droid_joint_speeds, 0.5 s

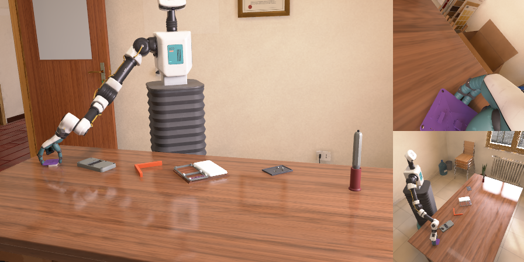R joints 11 41 50 2 -63 87, 322 -700 16, -1 -2 -100, -11 -99 2, 68, tips 15 4 124, 24 87 125, 6 87 125, -10 42 57, -22 41 52. Torso joints 405. Base. Camera 2410 -391 653, -95 20 -25, 21 98 -4

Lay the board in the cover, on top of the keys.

[-0.18, 0.15, 0.41, 0.17, -0.23, 0.02, 0.45, 0.000, 0.000, 0.000, 0.000, 0.000, 0.000, 0.000, 0.000, 0.000, 0.000, 0.000, 0.000, 0.000, 0.000, 0.000, 0.000, 0.000, 0.000, 0.000]
